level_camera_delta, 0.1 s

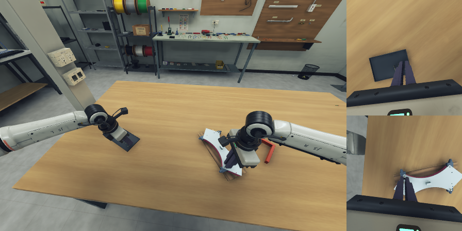R 239 501 216, 0 100 0, 0 0 100, 6. L -239 538 353, 15 97 19, 79 0 -61, 7. Base. Head 0 44. Camera 568, 0 69 72, 100 0 0

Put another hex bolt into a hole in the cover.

R499501501500500500494 L500504500503501498499 B500500500
